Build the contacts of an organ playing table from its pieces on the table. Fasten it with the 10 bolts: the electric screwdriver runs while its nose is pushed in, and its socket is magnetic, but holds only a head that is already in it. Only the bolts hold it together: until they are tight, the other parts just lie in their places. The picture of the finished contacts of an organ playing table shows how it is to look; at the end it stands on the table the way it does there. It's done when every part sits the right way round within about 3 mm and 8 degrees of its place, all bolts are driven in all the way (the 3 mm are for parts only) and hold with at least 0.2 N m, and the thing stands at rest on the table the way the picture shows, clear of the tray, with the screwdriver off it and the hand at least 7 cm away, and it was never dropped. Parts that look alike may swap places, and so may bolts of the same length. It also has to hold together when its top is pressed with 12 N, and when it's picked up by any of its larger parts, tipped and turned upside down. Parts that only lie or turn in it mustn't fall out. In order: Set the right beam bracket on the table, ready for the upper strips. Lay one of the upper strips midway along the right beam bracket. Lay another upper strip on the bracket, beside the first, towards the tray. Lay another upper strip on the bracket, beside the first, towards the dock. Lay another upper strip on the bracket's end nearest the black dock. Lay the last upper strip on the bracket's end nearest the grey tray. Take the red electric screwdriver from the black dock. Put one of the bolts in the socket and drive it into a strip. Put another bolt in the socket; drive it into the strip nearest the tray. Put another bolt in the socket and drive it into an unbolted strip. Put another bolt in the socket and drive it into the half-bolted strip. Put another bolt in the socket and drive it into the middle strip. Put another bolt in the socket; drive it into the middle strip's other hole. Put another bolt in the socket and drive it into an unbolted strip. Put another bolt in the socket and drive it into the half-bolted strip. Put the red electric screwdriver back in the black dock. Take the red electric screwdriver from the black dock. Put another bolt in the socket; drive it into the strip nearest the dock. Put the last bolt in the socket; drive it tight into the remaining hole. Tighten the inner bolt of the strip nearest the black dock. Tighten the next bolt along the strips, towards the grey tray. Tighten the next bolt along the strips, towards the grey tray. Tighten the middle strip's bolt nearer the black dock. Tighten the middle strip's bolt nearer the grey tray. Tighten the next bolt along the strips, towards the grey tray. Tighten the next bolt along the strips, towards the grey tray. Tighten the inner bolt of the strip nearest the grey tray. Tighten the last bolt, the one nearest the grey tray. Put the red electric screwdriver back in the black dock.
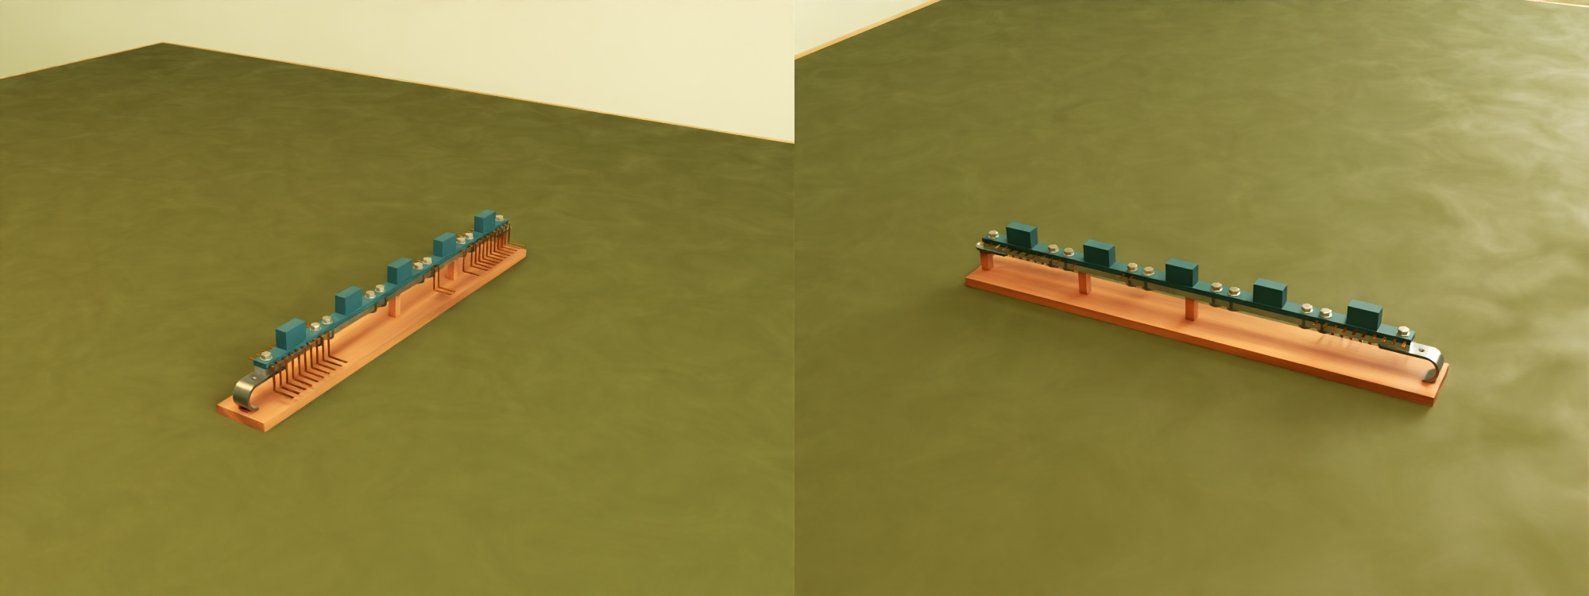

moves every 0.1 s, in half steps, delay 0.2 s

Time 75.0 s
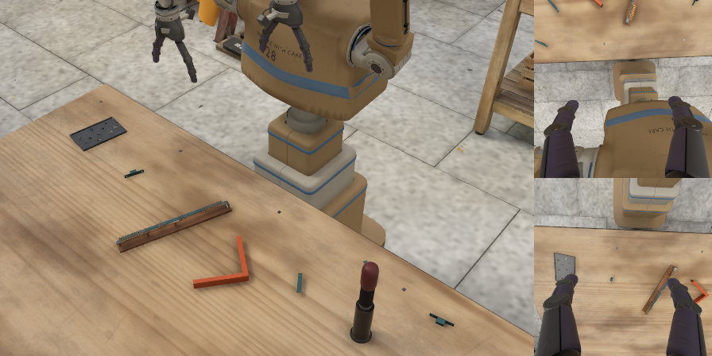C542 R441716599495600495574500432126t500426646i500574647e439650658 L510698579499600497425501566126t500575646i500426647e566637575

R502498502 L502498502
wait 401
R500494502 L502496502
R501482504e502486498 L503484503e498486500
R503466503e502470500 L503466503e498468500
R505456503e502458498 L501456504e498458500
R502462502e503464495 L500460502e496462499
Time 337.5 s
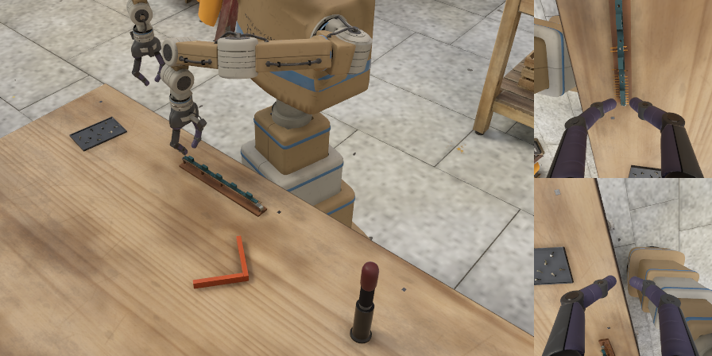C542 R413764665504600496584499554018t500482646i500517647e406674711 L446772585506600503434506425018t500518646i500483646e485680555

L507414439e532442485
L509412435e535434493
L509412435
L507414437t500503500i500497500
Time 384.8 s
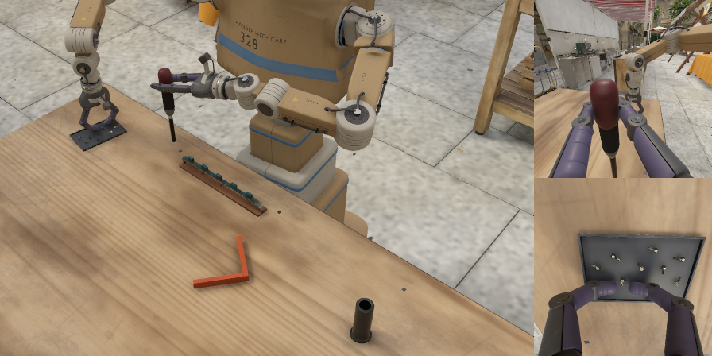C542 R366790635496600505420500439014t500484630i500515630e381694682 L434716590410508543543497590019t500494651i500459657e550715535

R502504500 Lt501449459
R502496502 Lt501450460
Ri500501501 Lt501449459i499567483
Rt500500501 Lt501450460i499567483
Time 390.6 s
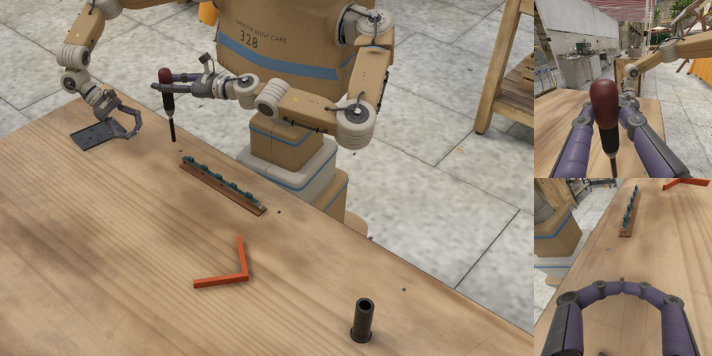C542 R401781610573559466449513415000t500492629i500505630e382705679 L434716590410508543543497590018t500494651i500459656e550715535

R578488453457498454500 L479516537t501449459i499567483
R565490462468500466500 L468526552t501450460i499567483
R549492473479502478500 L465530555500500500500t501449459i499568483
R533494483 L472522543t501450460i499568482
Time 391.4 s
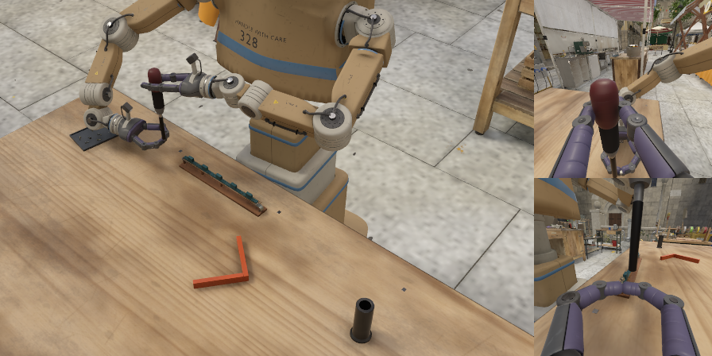C542 R423777596589511456456500410000t500492629i500505630e390728671 L425724603410508543543497590019t500494651i500459657e539722543

Lt501449459i499568482
L502494500t501449460i499568482
Lt501449459i499568482
Lt501449460i499568481
Lt501449459i499568481
Lt501449460i499568481
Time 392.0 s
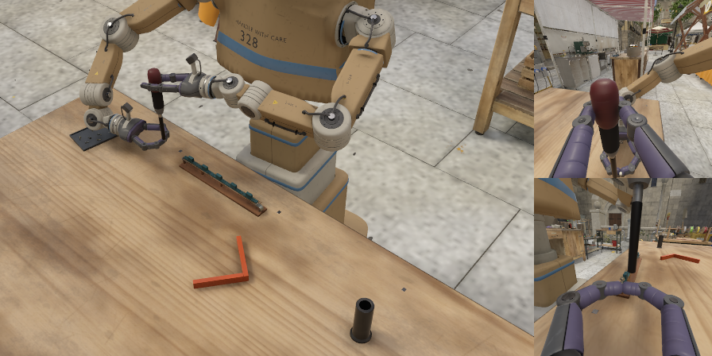C542 R423777596589511456456500410000t500492629i500505630e390728670 L425724602410508543543497590019t500495651i500459657e538723543

Lt501449459i499568481
Lt501449460i499567481
Lt501449459i499567482
Lt501449460i499567482
Lt501449459i499567482
Lt501449460i499567482
Lt501449459i499567482
Lt501449460i499567482
Lt501449459i499567482
Lt501449460i499567482
Lt501449459i499567482
Lt501449460i499567482
Lt501449459i499567482
Lt501449460i499567482
Lt501449459i499567482
Lt501449460i499567482
Lt501449459i499567482
Lt501449460i499567482
Lt501449459i499567482
Lt501449460i499567482
Lt501449459i499567482
Lt501449460i499567482
Lt501449459i499567482
Lt501449460i499567482
Lt501449459i499567482
Lt501449460i499567482
Lt501449459i499567482
Lt501449460i499567482
Lt501449459i499567482
Lt501449460i499567482
Lt501449459i499567482
Lt501449460i499567482
Lt501449459i499567482
Lt501449460i499567482
Lt501449459i499567482
Lt501449460i499567483
Lt501449459i499567483
Lt501449460i499567483
Lt501449459i499568482
Lt501449460i499568482
Lt501449459i499568482
Lt501449460i499568481
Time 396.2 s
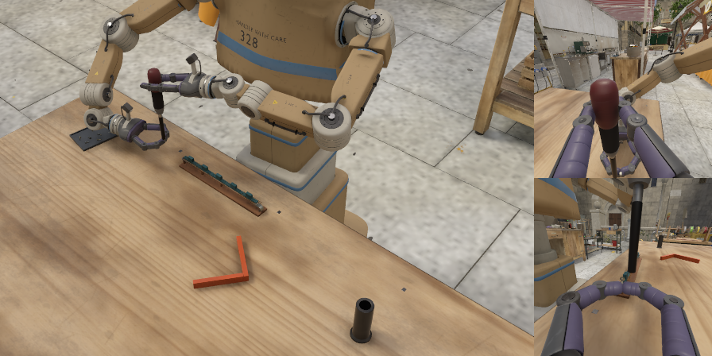C542 R423777596589511456456500410000t500492629i500505630e390728670 L425724602410508543543497590020t500494651i500458657e538723543

Lt501449459i499568481
Lt501449460i499568481
Lt501449459i499567481
Lt501449460i499567481
Lt501449459i499567481
Lt501449460i499567481
Lt501448459i499567481
Lt501449460i499567481
Lt501448459i499567482
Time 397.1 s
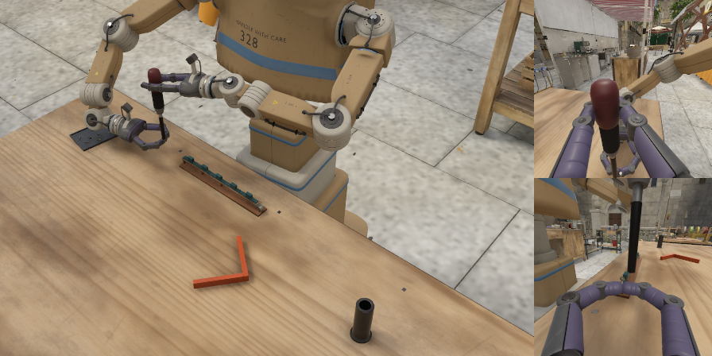C542 R423777596589511456456500410000t500492629i500505630e390728670 L425724602410508543543497590018t500495651i500460657e538723543

Ri500496497 Lt501449460i499567482
Lt501448459i499567482
Lt501449460i499568481
Lt501448459i499568481
Lt501449460i499568481
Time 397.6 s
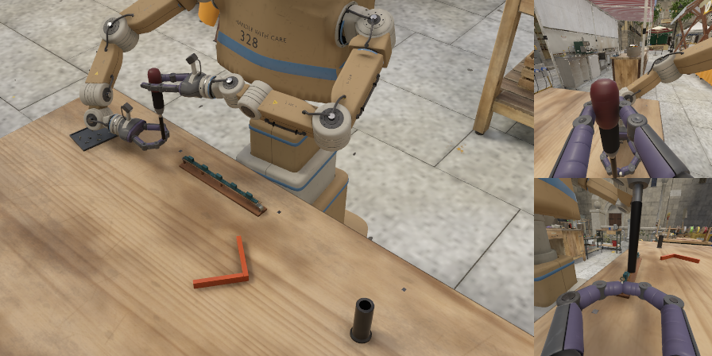C542 R423777596589511456456500410000t500492629i500505630e390728670 L425724602410508543543497590019t500495651i500459657e538723543

Lt501448459i499568481
Lt501449460i499568481
Lt501448459i499568481
Lt501449460i499568481
Lt501448459i499568481
Lt501449460i499568481
Lt501448459i499568481
Lt501449460i499568481
Lt501448459i499568481
Lt501449460i499568481
Lt501448459i499568481
Lt501449460i499568481
Lt501448459i499568481
Lt501449460i499568481
Lt501448459i499568481
Lt501449460i499568481
Lt501448459i499568481
Lt501449460i499568481
Lt501448459i499568481
Lt501449460i499568481
Lt501448459i499568481
Lt501449460i499568481
Lt501448459i499568481
Lt501449460i499568481
Lt501448459i499568481
R504496499 Lt501449460i499568481
R503496497 Lt501448459i499568481
R503494493 Lt501449460i499568481
R502494489 Lt501448459i499568481
R503492487 Lt501449460i499568481
R504494489500502500500 Lt501448459i499568481
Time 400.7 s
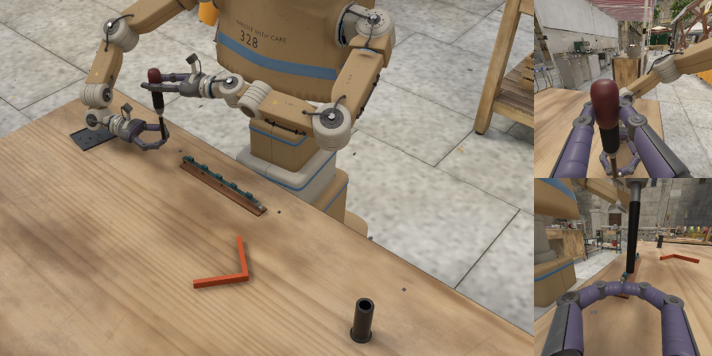C542 R423777595589511456456500410000t500492629i500505630e390728670 L425724602410508543543497590019t500495651i500460657e538723543

R503494493 Lt501449460i499568481
R503494497 Lt501448459i499568481
Lt501449460i499568481
Lt501448459i499568481
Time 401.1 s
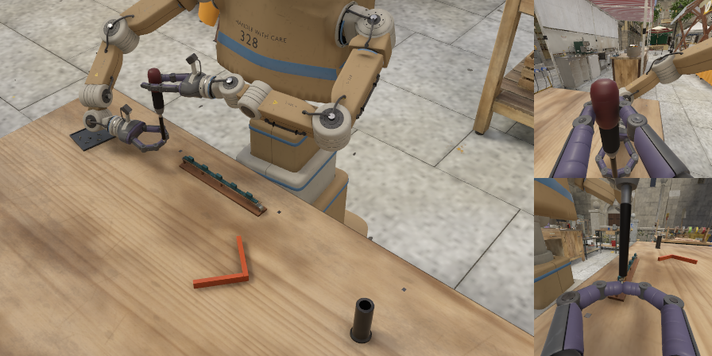C542 R423776593589510455455500411000t500492629i500505630e391728668 L425724602410508543543497590019t500495651i500460657e538723543

Lt501449460i499568481
Lt501448459i499568481
Lt501449460i499568481
Lt501448459i499568481
Lt501449460i499568481
Lt501448459i499568481
Lt501449460i499568481
Lt501448459i499568481
Lt501449460i499568481
Lt501448459i499568481
R504494499 Lt501449460i499568481
R504492499 Lt501448459i499568481
R504490501 Lt501449460i499568481
Lt501448459i499568481
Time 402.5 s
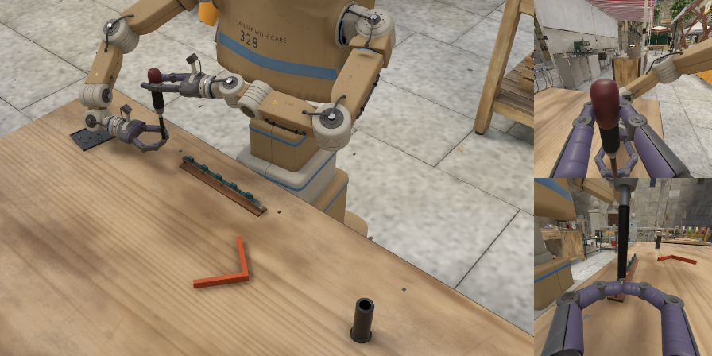C542 R423776592589510455455500411000t500492629i500505630e391728668 L425724602410508543543497590019t500495651i500460657e538723543

R502494502 Lt501449460i499568481
Lt501448459i499568481
Lt501449460i499568481
L504492501t501448459i499568481
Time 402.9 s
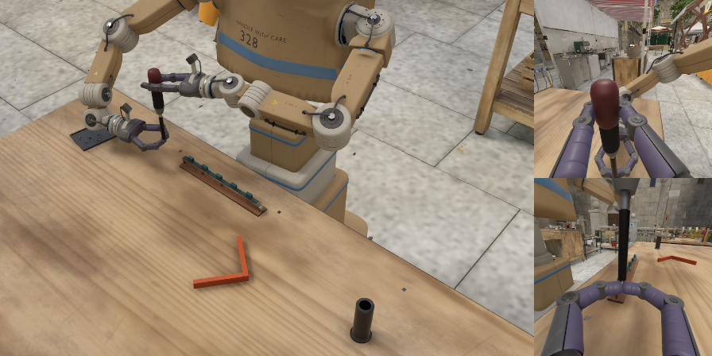C542 R423775592589511455455500411000t500492629i500505630e390728669 L425724602410508543543497590019t500495651i500460657e538723543

L504486501t501449460i499568481e497488497
L502480502t501448459i499568481
Rt500502499i500496498 L502482502t501449460i499568481
Lt501448459i499568481
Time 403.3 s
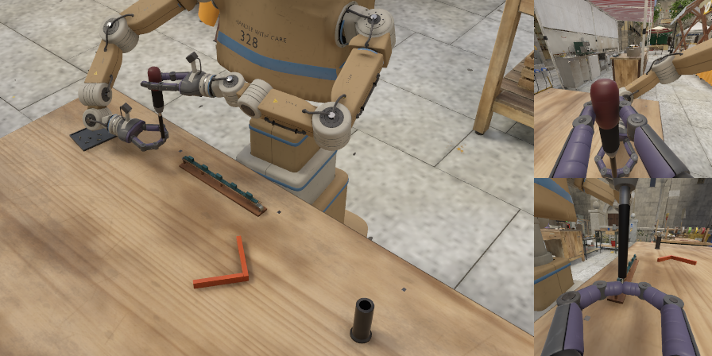C542 R423775592589511455455500411000t500493629i500505630e390728669 L425723603410508543543497590019t500495651i500460657e538722543

Lt501449460i499568481
Lt501448459i499568481
Lt501449460i499568481
Lt501448459i499568481
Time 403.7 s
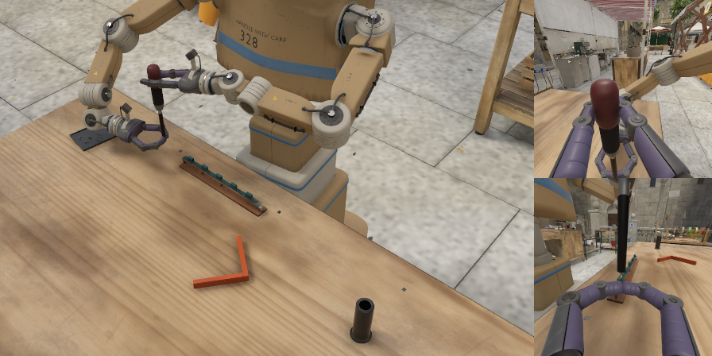C542 R423775592589510455455500411000t500493629i500504630e390728669 L425721603410508543543497590019t500495651i500460657e538720542

Lt501449460i499568481
Lt501448459i499568481
Lt501449460i499568481
Lt501448459i499568481
Lt501449460i499568481
Lt501448459i499568481
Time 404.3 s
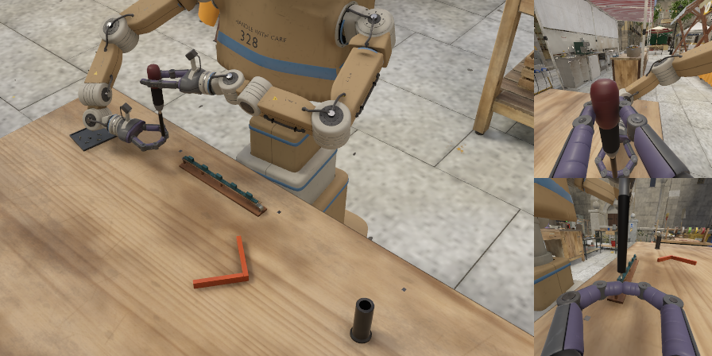C542 R423775592589510455455500411000t500493629i500504630e390728669 L425721603410508543543497590019t500495651i500460657e538720542

Lt501449460i499568481
Lt501448459i499568481
Lt501449460i499568481
Lt501448459i499568481
Lt501449460i499568481
Lt501448459i499568481
Lt501449460i499568481
Lt501448459i499568481
Lt501449460i499568481
Lt501448459i499568481
Lt501449460i499568481
Lt501448459i499568481
Lt501449460i499568481
Lt501448459i499568481
Lt501449460i499568481
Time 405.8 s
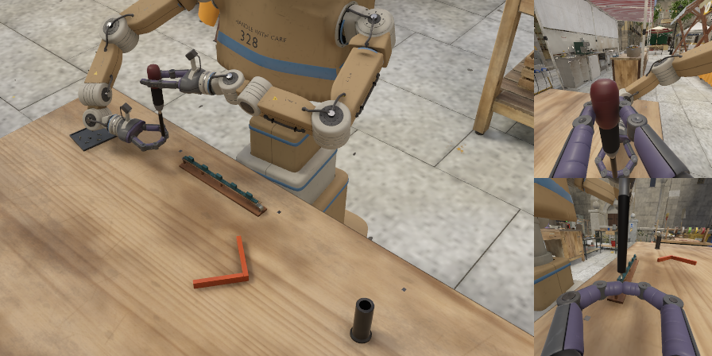C542 R423775592589510455455500411000t500493629i500504630e390728669 L425721603410508543543497590019t500495651i500460657e538720542

Lt501448459i499568481
Lt501449460i499568481
Lt501448459i499568481
Lt501449460i499568481
Lt501448459i499568481
Lt501449460i499568481
Lt501448459i499568481
Lt501449460i499568481
Lt501448459i499568481
Lt501449460i499568481
Lt501448459i499568481
Lt501449460i499568481
Lt501448459i499568481
Lt501449460i499568481
Lt501448459i499568481
Lt501449460i499568481
Lt501448459i499568481
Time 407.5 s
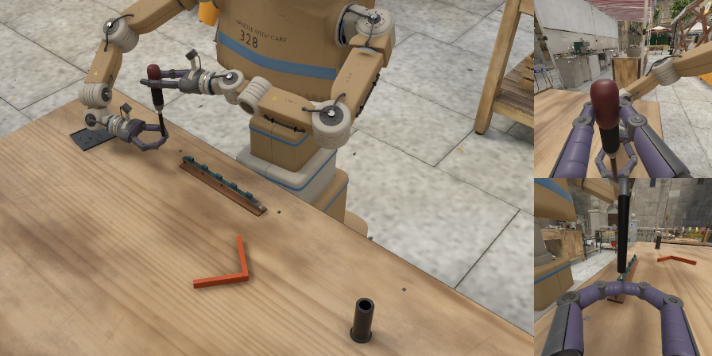C542 R423775592589510455455500411000t500493629i500504630e390728669 L425721603410508543543497590019t500495651i500460657e538720542

Lt501449460i499568481
Lt501448459i499568481
Lt501449460i499568481
Lt501448459i499568481
Lt501449460i499568481
Lt501448459i499568481
Lt501449460i499568481
R504498501 L506498499t501448459i499568481
R506498501500500502500 L512502498t501449460i499568481
R512500499506504509500 L520510496500500500500t501448459i499568481
R520504500514510519500e484484542 L529516494t501449460i499568481
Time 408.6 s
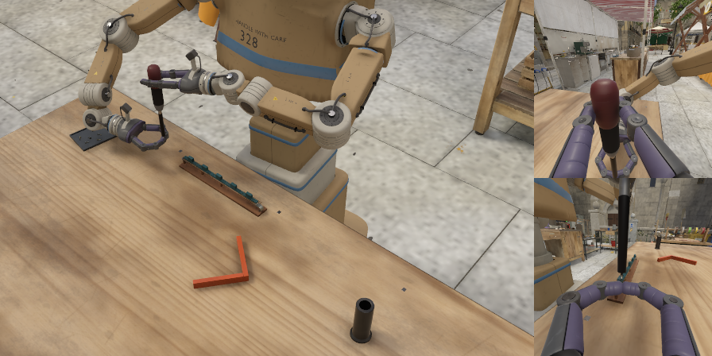C542 R423775592589511455455500411000t500493629i500504630e390728669 L425721602410508543543497590019t500495651i500460657e538720542

R529508500520516528500 L535522493t501448459i499568481
R535510499524520534500 L538524488500500500500t501449460i499568481
R535514499524524536500 L538524488t501448459i499568481
R536516498524526536500 L539526490t501449460i499568481e535512493
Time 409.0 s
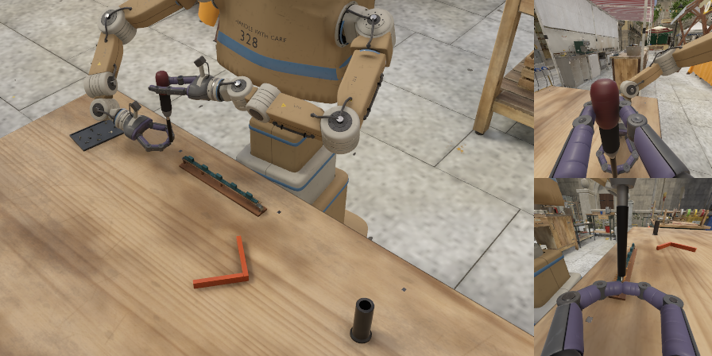C542 R427777592582528450448502415000t500493629i500504630e388725677 L431726601410508543543497590019t500495651i500460657e543723541

R528516498518522529500 L529520494t501448459i499568481
R520518500512516520500 L520512496500500500500t501449460i499568481
R510518500506508511500 L510504498t501448459i499568481
R506516501 Lt501449460i499568481
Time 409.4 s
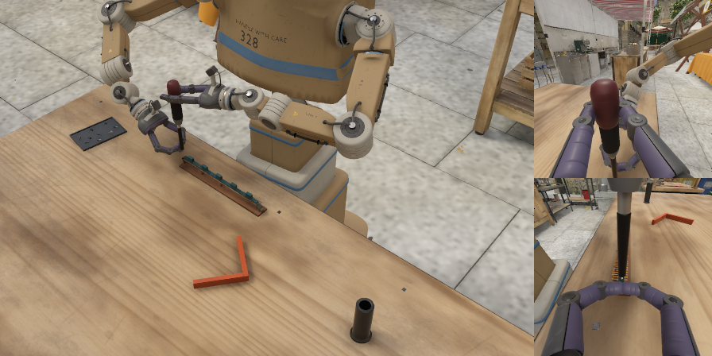C542 R432781592564553445434501425000t500493629i500504630e387723686 L437731599410508543543496590019t500495651i500460657e551726540

L504496501t501448459i499568481
L504496501500500500500t501449460i499568481
R502498500 Lt501448459i499568481
Lt501449460i499568481
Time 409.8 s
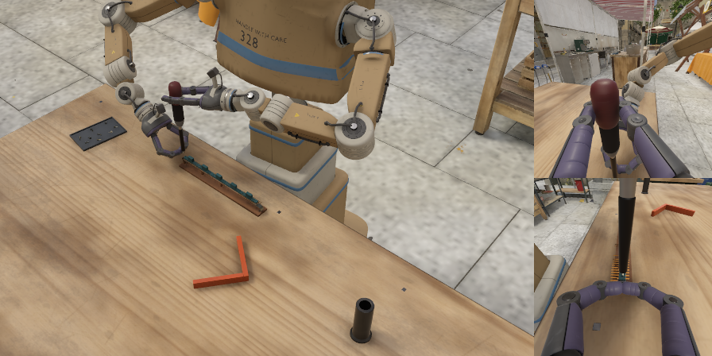C542 R433784592562556444433501426000t500493629i500504630e387724686 L438732598410508543543496590019t500495651i500460657e552727540

Lt501448459i499568481
Lt501449460i499568481
Lt501448459i499568481
Lt501449460i499568481
Lt501448459i499568481
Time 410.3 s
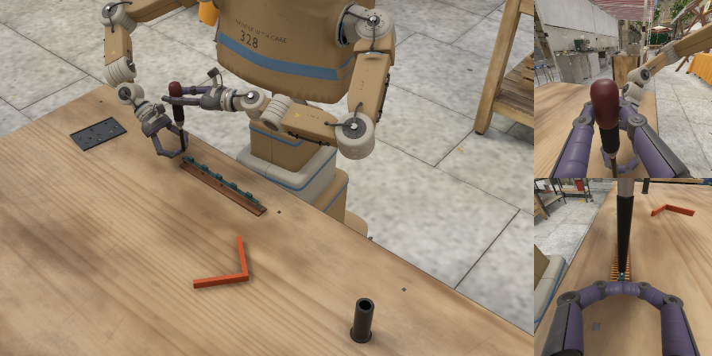C542 R433784592562556444433500426000t500493629i500504630e387724686 L438732598410508543543496590019t500495651i500460657e552727540

Lt501449460i499568481
Lt501448459i499568481
Lt501449460i499568481
Lt501448459i499568481
Lt501449460i499568481
Lt501448459i499568481
Lt501449460i499568481
Lt501448459i499568481
Lt501449460i499568481
Lt501448459i499568481
Lt501449460i499568481
Lt501448459i499568481
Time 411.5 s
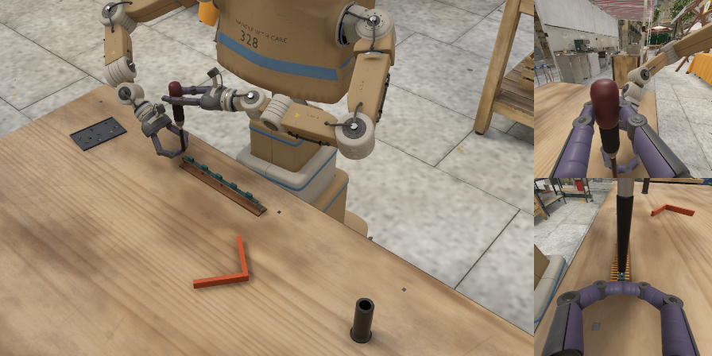C542 R433784592562556444433500426000t500493629i500504630e387724686 L438732598410508543543496590019t500495651i500460657e552727540

Lt501449460i499568481
Lt501448459i499568481
Lt501449460i499568481
Lt501448459i499568481
Lt501449460i499568481
Lt501448459i499568481
Lt501449460i499568481
Lt501448459i499568481
Lt501449460i499568481
Lt501448459i499568481
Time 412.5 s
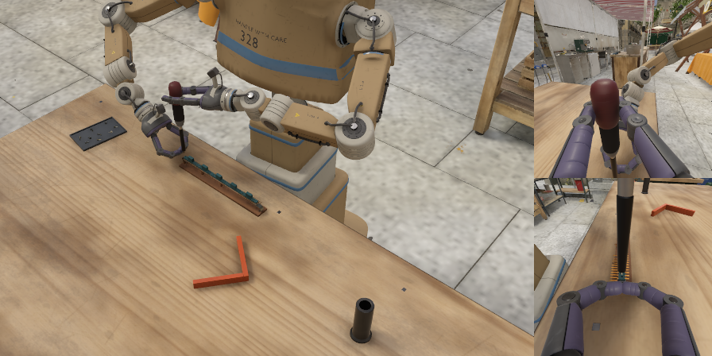C542 R433784592562556444433500426000t500493629i500504630e387724686 L438732598410508543543496590019t500495651i500460657e552727540

Lt501449460i499568481
Lt501448459i499568481
Lt501449460i499568481
Lt501448459i499568481
Lt501449460i499568481
Lt501448459i499568481
Lt501449460i499568481
Lt501448459i499568481
Lt501449460i499568481
Lt501448459i499568481
Lt501449460i499568481
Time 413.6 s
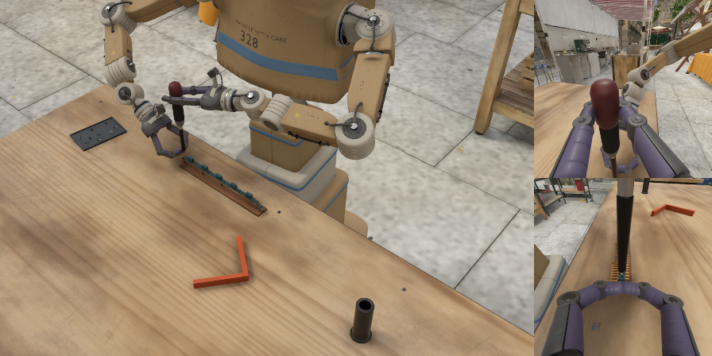C542 R433784592562556444433500426000t500493629i500504630e387724686 L438732598410508543543496590019t500495651i500460657e552727540

Lt501448459i499568481
Lt501449460i499568481
Lt501448459i499568481
Lt501449460i499568481
Lt501448459i499568481
Lt501449460i499568481
Lt501448459i499568481
Lt501449460i499568481
Lt501448459i499568481
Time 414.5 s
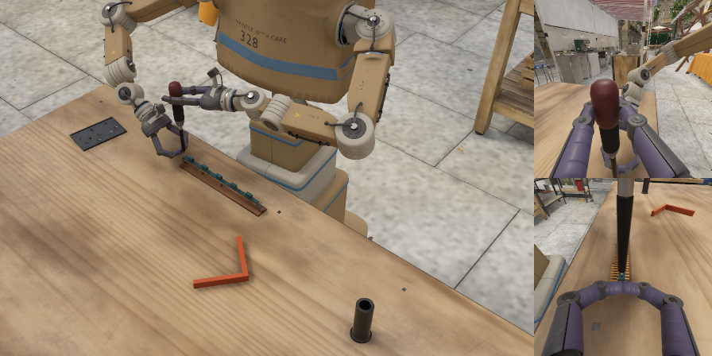C542 R433784592562556444433500426000t500493629i500504630e387724686 L438732598410508543543496590019t500495651i500460657e552727540

Lt501449460i499568481
Lt501448459i499568481
Lt501449460i499568481
Lt501448459i499568481
Lt501449460i499568481
Lt501448459i499568481
Lt501449460i499568481
Lt501448459i499568481
Lt501449460i499568481
Lt501448459i499568481
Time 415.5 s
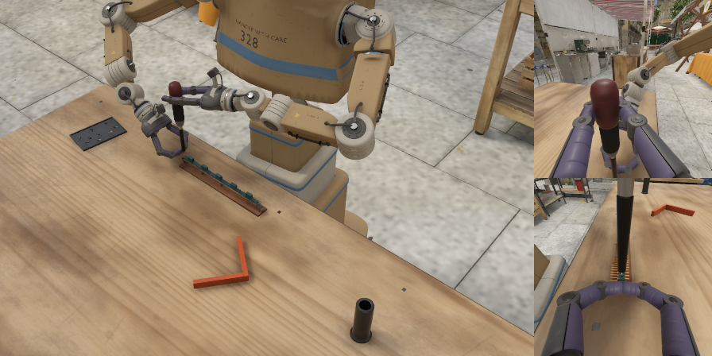C542 R433784592562556444433500426000t500493629i500504630e387724686 L438732598410508543543496590019t500495651i500460657e552727540

Lt501449460i499568481
Lt501448459i499568481
Lt501449460i499568481
Lt501448459i499568481
Lt501449460i499568481
Lt501448459i499568481
Lt501449460i499568481
Lt501448459i499568481
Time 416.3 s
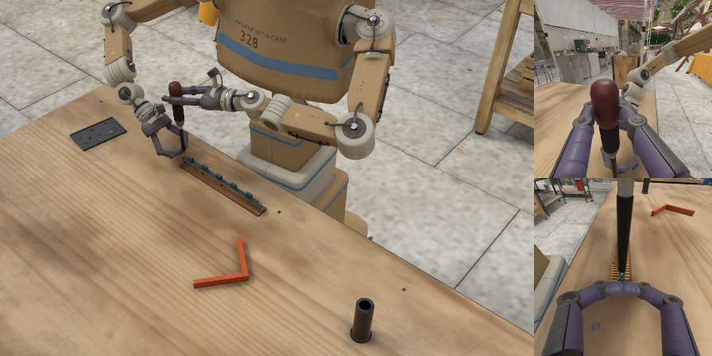C542 R433784592562556444433500426000t500493629i500504630e387724686 L438732598410508543543496590019t500495651i500460657e552727540

Lt501449460i499568481
Lt501448459i499568481
Lt501449460i499568481
Lt501448459i499568481
Lt501449460i499568481
Lt501448459i499568481
Lt501449460i499568481
Lt501448459i499568481
Lt501449460i499568481
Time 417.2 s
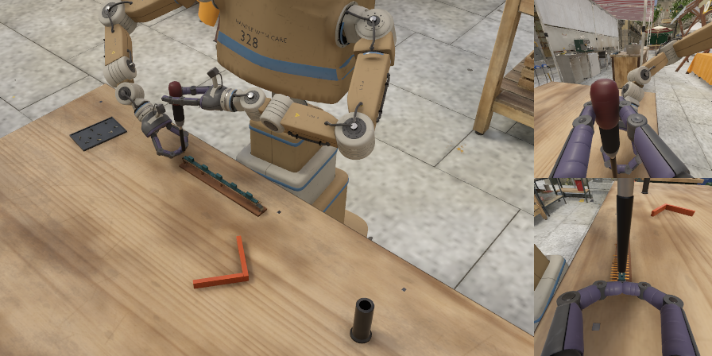C542 R433784592562556444433500426000t500493629i500504630e387724686 L438732598410508543543496590019t500495651i500460657e552727540

Lt501448459i499568481
Lt501449460i499568481
Lt501448459i499568481
Lt501449460i499568481
Lt501448459i499568481
Lt501449460i499568481
Lt501448459i499568481
Lt501449460i499568481
Lt501448459i499568481
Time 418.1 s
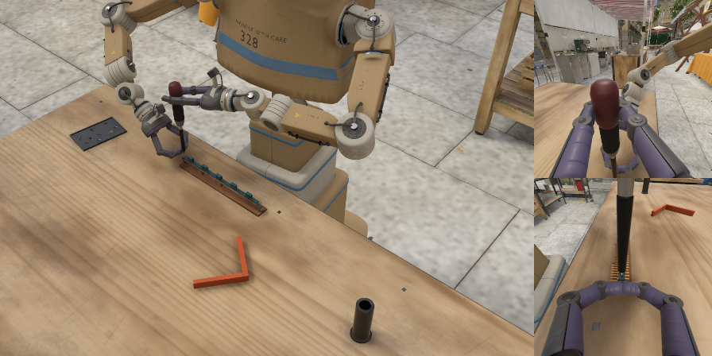C542 R433784592562556444433500426000t500493629i500504630e387724686 L438732598410508543543496590019t500495651i500460657e552727540

Lt501449460i499568481
Lt501448459i499568481
Lt501449460i499568481
Lt501448459i499568481
Lt501449460i499568481
Lt501448459i499568481
Lt501449460i499568481
Lt501448459i499568481
Lt501449460i499568481
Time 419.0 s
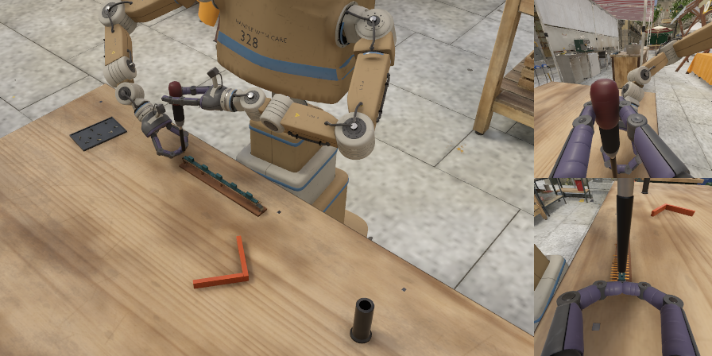C542 R433784592562556444433500426000t500493629i500504630e387724686 L438732598410508543543496590019t500495651i500460657e552727540

Lt501448459i499568481
Lt501449460i499568481
Lt501448459i499568481
Lt501449460i499568481
Lt501448459i499568481
Lt501449460i499568481
Lt501448459i499568481
Lt501449460i499568481
Lt501448459i499568481
Lt501449460i499568481
Lt501448459i499568481
Lt501449460i499568481
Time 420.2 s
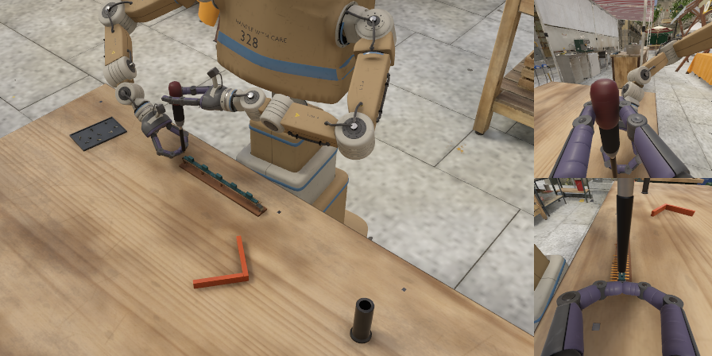C542 R433784592562556444433500426000t500493629i500504630e387724686 L438732598410508543543496590019t500495651i500460657e552727540

Lt501448459i499568481
Lt501449460i499568481
Lt501448459i499568481
Lt501449460i499568481
Lt501448459i499568481
Lt501449460i499568481
L504498499t501448459i499568481
L504502499t501449460i499568481
L505506497t501448459i499568481
L507508496t501449460i499568481
